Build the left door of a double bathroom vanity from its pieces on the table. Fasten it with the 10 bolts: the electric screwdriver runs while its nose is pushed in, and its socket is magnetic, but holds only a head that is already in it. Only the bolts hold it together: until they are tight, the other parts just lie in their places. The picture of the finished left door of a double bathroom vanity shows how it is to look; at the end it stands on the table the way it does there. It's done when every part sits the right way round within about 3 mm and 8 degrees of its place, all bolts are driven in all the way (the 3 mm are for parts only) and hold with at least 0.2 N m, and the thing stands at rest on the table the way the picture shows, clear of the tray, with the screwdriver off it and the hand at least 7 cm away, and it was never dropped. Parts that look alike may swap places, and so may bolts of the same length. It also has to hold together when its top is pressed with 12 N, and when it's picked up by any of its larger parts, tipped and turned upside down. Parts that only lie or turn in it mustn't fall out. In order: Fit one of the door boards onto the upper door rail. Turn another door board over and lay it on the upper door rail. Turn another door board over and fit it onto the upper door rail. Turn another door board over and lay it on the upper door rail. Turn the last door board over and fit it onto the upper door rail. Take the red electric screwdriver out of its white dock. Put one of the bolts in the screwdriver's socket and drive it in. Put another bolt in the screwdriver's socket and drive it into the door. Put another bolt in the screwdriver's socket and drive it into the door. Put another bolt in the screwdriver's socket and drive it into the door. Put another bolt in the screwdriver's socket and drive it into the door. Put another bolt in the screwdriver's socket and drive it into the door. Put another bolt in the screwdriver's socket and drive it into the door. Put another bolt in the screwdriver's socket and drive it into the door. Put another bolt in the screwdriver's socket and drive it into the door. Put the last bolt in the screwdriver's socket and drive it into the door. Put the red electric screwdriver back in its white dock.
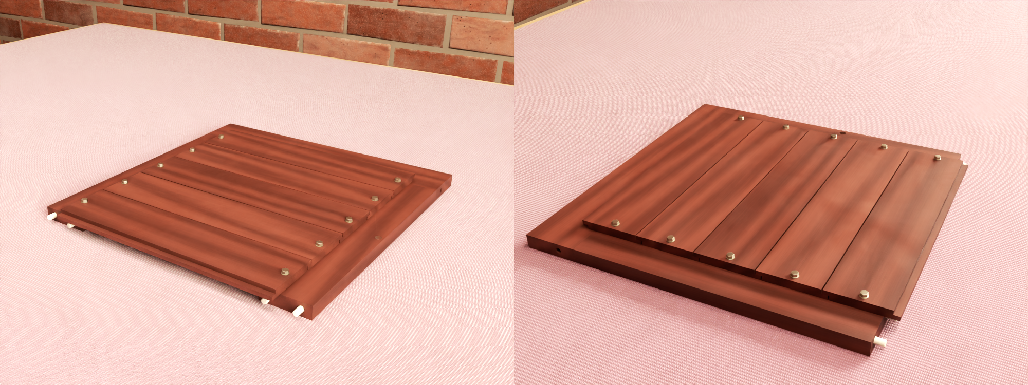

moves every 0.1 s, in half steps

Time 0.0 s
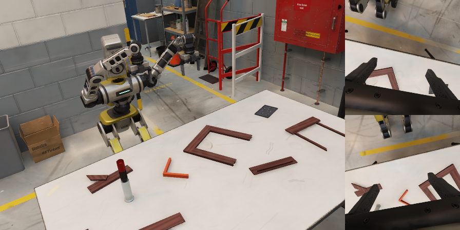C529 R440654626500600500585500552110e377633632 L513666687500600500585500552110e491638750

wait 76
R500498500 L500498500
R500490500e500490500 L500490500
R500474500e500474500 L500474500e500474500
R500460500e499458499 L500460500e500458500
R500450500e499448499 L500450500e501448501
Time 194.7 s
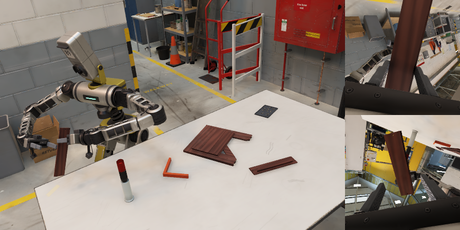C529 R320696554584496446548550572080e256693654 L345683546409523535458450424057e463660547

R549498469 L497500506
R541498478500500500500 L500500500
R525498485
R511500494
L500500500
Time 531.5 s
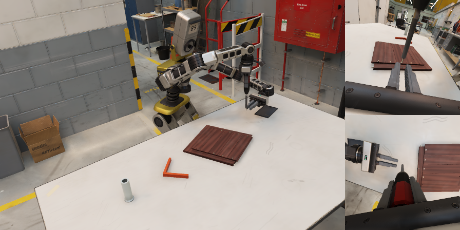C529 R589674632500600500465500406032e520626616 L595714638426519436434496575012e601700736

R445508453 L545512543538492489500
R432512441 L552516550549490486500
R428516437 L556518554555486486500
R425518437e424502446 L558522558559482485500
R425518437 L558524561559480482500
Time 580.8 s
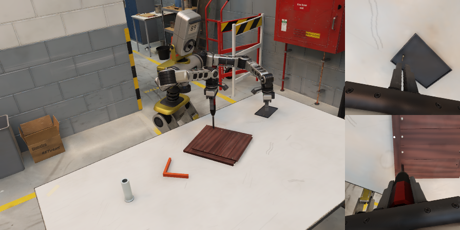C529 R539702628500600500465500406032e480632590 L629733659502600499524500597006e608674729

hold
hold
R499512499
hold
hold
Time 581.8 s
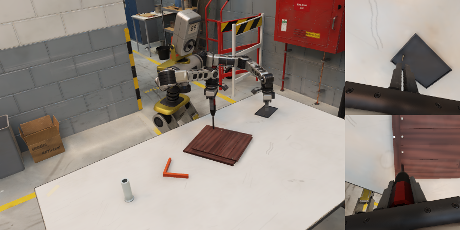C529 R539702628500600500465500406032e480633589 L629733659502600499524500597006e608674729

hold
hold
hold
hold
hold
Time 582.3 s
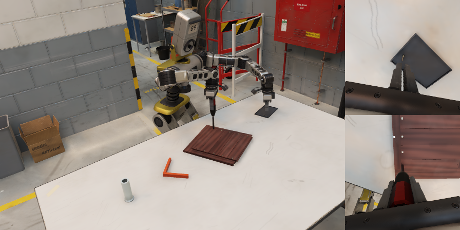C529 R539702628500600500465500406032e480633589 L629733659502600499524500597006e608674729

hold
hold
R499502499
R499496499
R499498499
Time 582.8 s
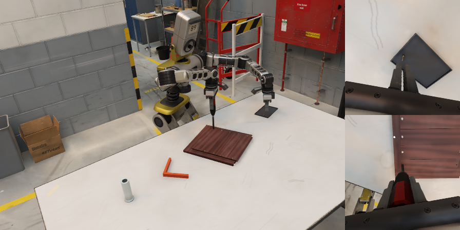C529 R539701628500600500465500406032e479632589 L629733659502600499524500597006e608674729

hold
hold
hold
hold
hold
hold
L500500500
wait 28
R500502500500498500500 L500504500
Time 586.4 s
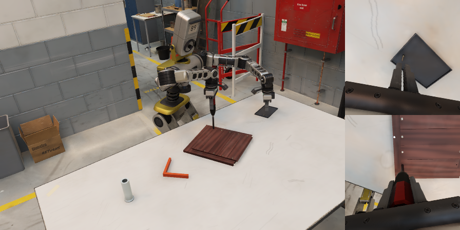C529 R539701628500600500465500406032e479632589 L629733659502600499524500597006e608674729

R500502500500494500500 L500512500
R501500499500492500500 L499522501
R501496499500494500500 L497532500
R501492499 L497534500
R500490500 L499524499
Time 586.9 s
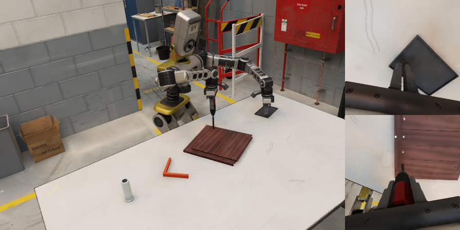C529 R539701628500600501469500405032e479633589 L629740659502600499524500597006e608677729

R500488500 L500516500
L500512500
L501508501
L501506501
hold
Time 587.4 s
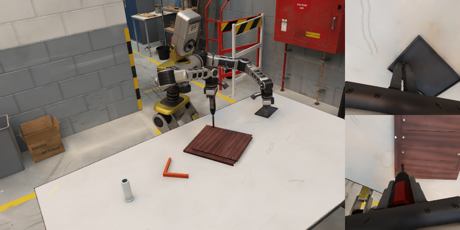C529 R539700628500600500469500405032e479632589 L629742659502600499524500597006e608678728

L499502501
L499502501500498500494
hold
L500502500
hold
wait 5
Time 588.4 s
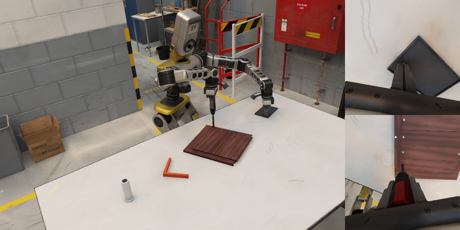C529 R539700628500600500469500405032e479632589 L629742659502600499523500597001e608678728

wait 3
R500494500 L500500500
R500488500 L499494499
R504476498 L497484497499500501500
R511462497 L493470493496496504500
R524450492e509476514 L483462489490488513500
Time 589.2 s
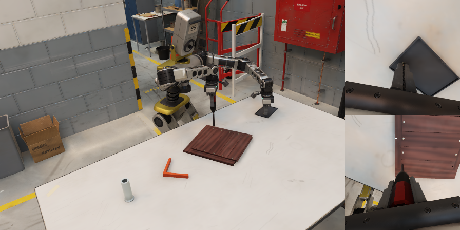C529 R540695627500600500469500405032e479631590 L628739658501600498522502598001e608677729

R539440488500502500500 L473458482484482526500
R556434482 L461456474477476536500
R566434477500504500500 L453458469474470544500
R570436476 L448458464474468550500
R573438476500504500500 L450460463476468551500
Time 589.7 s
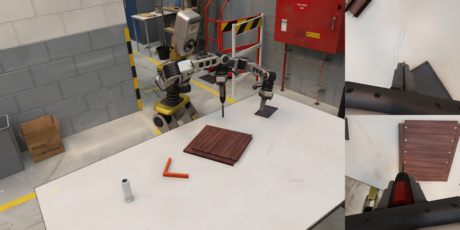C529 R555678622500600500467500406032e488625596 L617727651470592474493525597001e608679733

R569442477 L450462466477468553500
R559450479499502499500 L450466469479470557500
R543462481 L450468469482474560500
R528474485499502499500 L451470467484478560500
R515486493 L453472469486482561500
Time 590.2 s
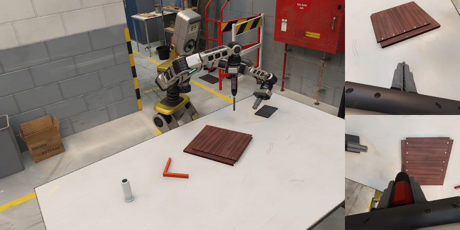C529 R569666616500600500465500406032e499623602 L603718642439559448453526585001e606689736

L454478470487484563500
L458484471490486560500
L464486474491490553500
L471490481495492540500
L480494486498496526500
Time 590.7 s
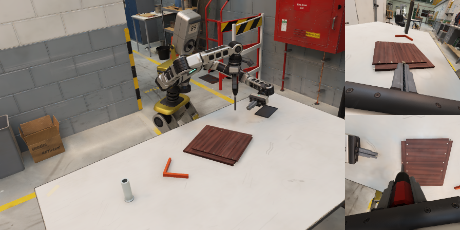C529 R570666616500600500465500406032e500623602 L592713635425519437436503577001e601701734

L490496493496498513500
L496498499
L499500501500500500500
hold
hold
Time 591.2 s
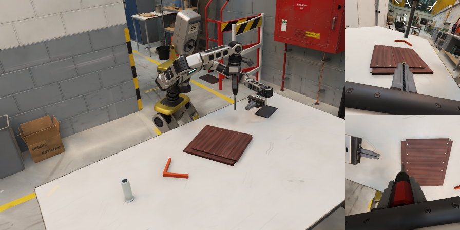C529 R570666616500600500465500406032e500623602 L591713634425514436435500576001e600702734

hold
R503498503
R510496510
R525496521
R540498536e540494533
R552500547
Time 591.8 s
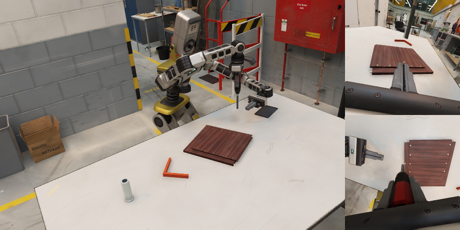C529 R575666620500600500465500406032e505622606 L591713634425514436435500576001e600702734

R561502552
R560508550
R550514543
R536516532
R525516521
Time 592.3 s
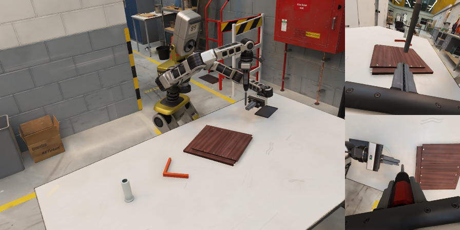C529 R590669633500600500465500406032e520625617 L591713634425514436435500576001e600702734

R516512512
R507506507
R503502503
hold
hold
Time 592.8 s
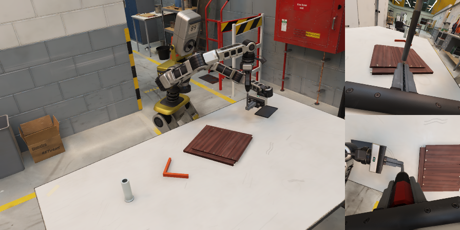C529 R592671634500600500465500406032e522626619 L591713634425514436435500576001e600703734

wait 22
R500500500
R500506500
R499508499
R497504500
hold
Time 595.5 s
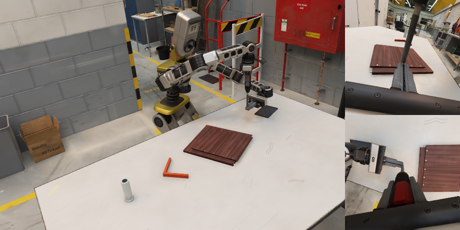C529 R592673634500600500465500406032e522626618 L591713634425514436435500576001e600703734

R497498503
R500500503 L500498500
hold
hold
R500502500
R499504499
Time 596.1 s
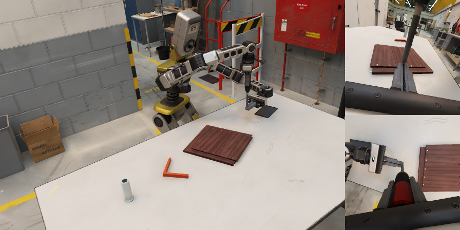C529 R592673635500600500465500406032e522626618 L591713634425514436435500576001e600702734

R499508499
R500512500
R501516501
R501514501
R501510501
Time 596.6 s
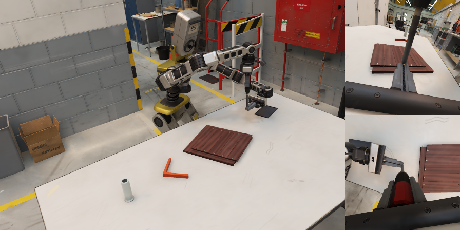C529 R592674635500600500465500406032e522627618 L591714634425515436435500576001e600702734

R501508501
hold
R500502500
R500494500
R497492500
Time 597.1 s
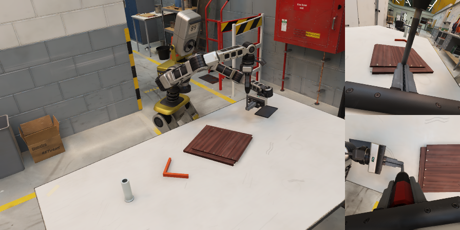C529 R592674635500600500465500406032e522627618 L591713634425514436435500576001e600702734

hold
hold
R500502500
hold
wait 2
L500500500499500501515
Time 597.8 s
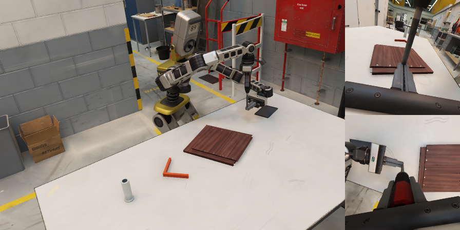C529 R592673635500600500465500406032e522627618 L591713634425514436435500576001e600702734

R500500500 L500500500499500501511
L500500500500500500500
hold
L500502503
R499496499 L503500506
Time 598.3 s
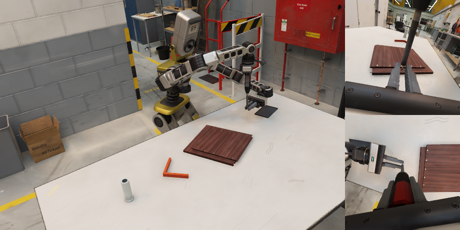C529 R592674635500600500465500406032e522627618 L591713634425514436435500576012e600703734

R493496496 L509498511503500500540
R478498485 L515498525510498496540
R461502474 L521496542520498488540
R443506462e444488452 L523494563532496481531e530450564
R428510451 L523492580540494475500
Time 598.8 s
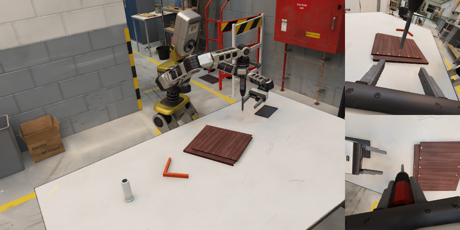C529 R582675628501600500465500406032e514625610 L596712646429534438433493574076e604696743

R417514445 L526492591547492471500
R411516443 L528494596553490468500
R412516441 L526496597554486466500
R414516442e411510457 L526498600553486465500
R414516445 L528502601552484464500
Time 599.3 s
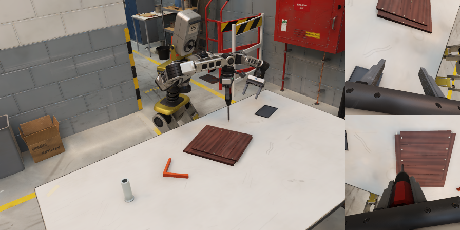C529 R558680612501600500465500406032e490627595 L604711673454579459420484559076e608678762

R414516448 L528504601550482462500
R414516445 L529504600549480461500
R414516442 L529504597547480462500
R414516442 L527504587542482465500
R415514444e409538491 L523502572533486468500
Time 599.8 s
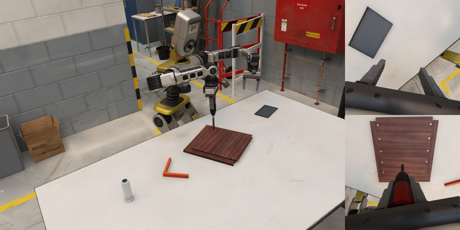C529 R534685597501600500465500406032e464636588 L612712698492599491407496537076e606668773

R415514444 L517500549524490478500
R415514444 L511500529514494488500
R421516444 L505502513507498496500
R430516449
R444520460
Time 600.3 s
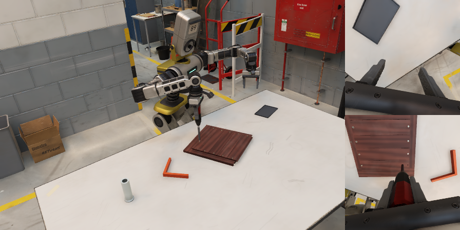C529 R512690583501600500465500406032e443650588 L614712704500600500406500534076e605667775

R460524473
R480522486
R494518494
R499512499
R500508500
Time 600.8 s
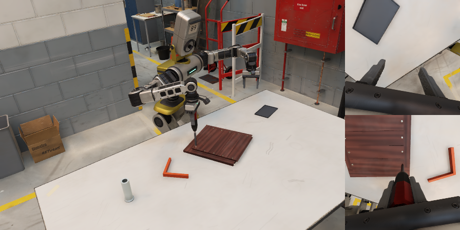C529 R508696580500600500465500406032e438655590 L614712704500600500406500534076e605667775

hold
hold
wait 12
R500500500
R500504500
R500508500
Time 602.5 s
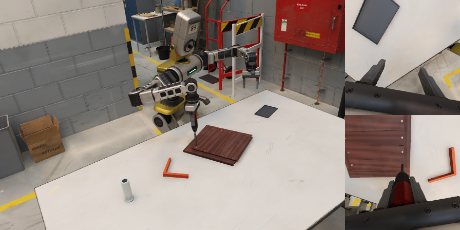C529 R508697580500600500465500406032e438656590 L614712704500600500406500534076e605667775

R499506501
R497500503
R500498503
R504498501
R501498499
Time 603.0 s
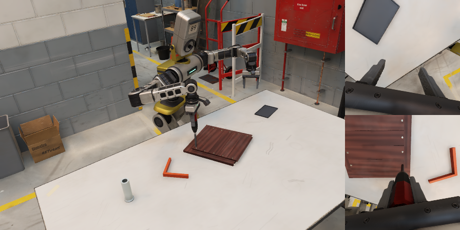C529 R508698580500600500465500406032e438656590 L614712704500600500406500534076e605667775

R497498497
R499498501
R502498504
R503498500
R501498496
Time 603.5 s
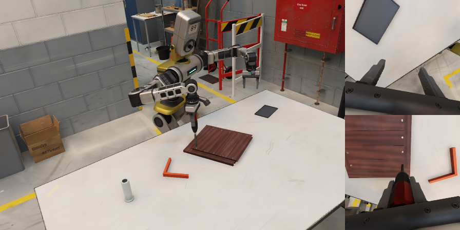C529 R508698580500600500465500406032e438656590 L614712704500600500406500534076e605667775

R499498499
R497498503
R500500503
R503500500
R500498497
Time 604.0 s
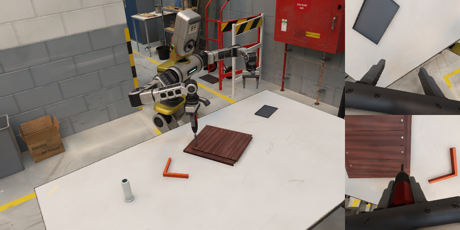C529 R508698580500600500465500406032e438656590 L614712704500600500406500534076e605667775

R497498497
R497500500
hold
hold
R501498501
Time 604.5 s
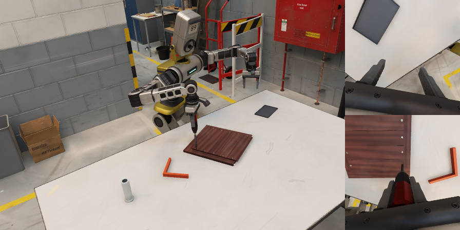C529 R508699580500600500465500406032e437657590 L614712704500600500406500534076e605667775

hold
hold
hold
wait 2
R500502500
R499504499
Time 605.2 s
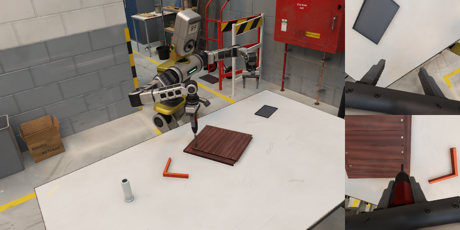C529 R508699580500600500465500406032e438656590 L614712704500600500406500534076e605667775

R499502499
R499500499
hold
R499498501
R500498503
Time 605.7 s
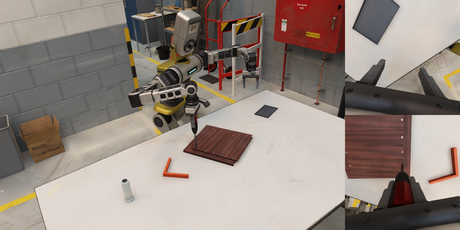C529 R508700580500600500465500406032e437657590 L614712704500600500406500534076e605667775

R501498501
R503498500
R501498499
R498498496
R497498497
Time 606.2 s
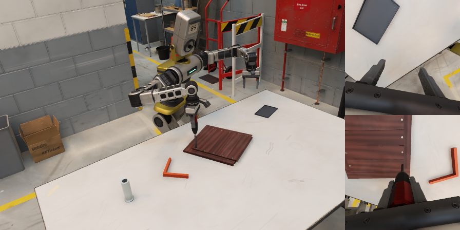C529 R508700580500600501465501406032e438657590 L614712704500600500406500534076e605667775

R494498500
R497498503
R500498503
R503498503
R503500500
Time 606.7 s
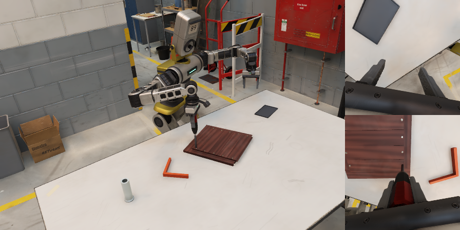C529 R508700580500600500465500406032e437657590 L614712704500600500406500534076e605667775

R503500497
R500500497
R499500499
R497502500
R499504501
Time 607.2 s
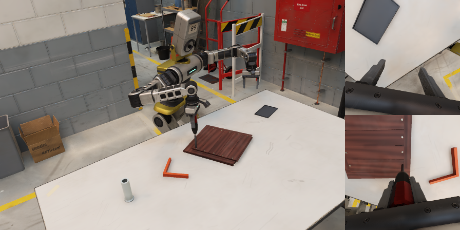C529 R508700580500600500465500406032e437657590 L614712704500600500406500534076e605667775

hold
hold
R500502500
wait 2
R500504500
R500510500
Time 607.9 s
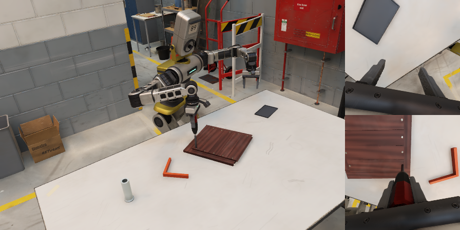C529 R508700580500600500465500406032e437657590 L614712704500600500406500534076e605667775

R501516499
hold
R499510499
hold
hold
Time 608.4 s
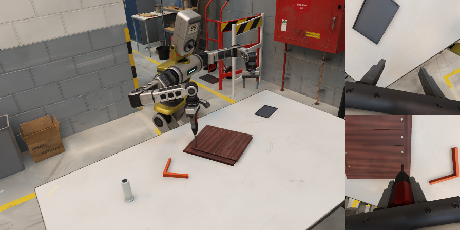C529 R508701580500600500465500406032e437657590 L614712704500600500406500534076e605667775

hold
hold
R500510497
hold
R500510500
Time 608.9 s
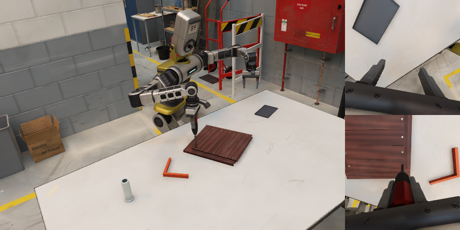C529 R508701580500600501465501406032e438657590 L614712704500600500406500534076e605667775

hold
hold
R499510499
hold
hold
